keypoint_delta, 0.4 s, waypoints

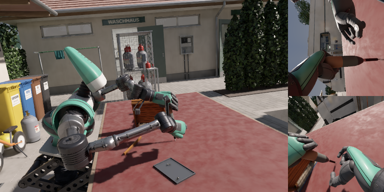R 99 377 899, -27 46 85, 95 26 16, 35, tips 16 13 111, 15 82 112, 6 44 74, -10 41 66, -21 39 60. L 134 311 993, 62 62 49, -72 19 67, 0, tips 18 -48 120, 21 -56 124, 6 -44 124, -11 -45 120, -27 -49 109. Base. Camera 481, -2 22 97, 100 9 0

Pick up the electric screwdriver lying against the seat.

R490484514525508510538476513t500501500i500500500m500500500r500500500l500500500 L500500500501501500501501500t502481489i500513494m499506496r500499500l500499500 B500500500
